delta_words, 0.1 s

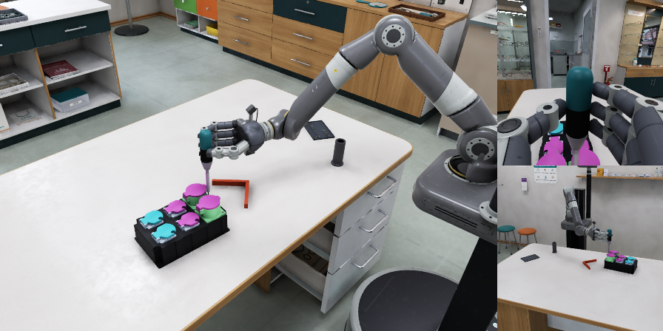R -108 650 1025, -87 0 -50, -50 1 87, 29, tips 0 -30 176, 30 23 178, 0 23 178, -30 23 178. Base. Camera 915, 1 57 82, 100 -1 0

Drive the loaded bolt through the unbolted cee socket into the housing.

R left 1 down 15 away 1 close 15t500525492i500489497m500483494r500488496
